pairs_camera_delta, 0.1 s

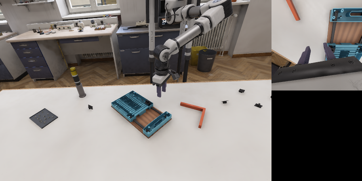R 142 9 794, 10 80 59, -58 53 -62, 44. Base. Camera 573, -8 -81 -58

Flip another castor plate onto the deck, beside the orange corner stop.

position x=+52 y=-9 z=+0 rotation rx=-0.1 ry=-7.8 rz=-6.8 grip=+4 | base forward=+0 left=+0 turn_left=+0.0
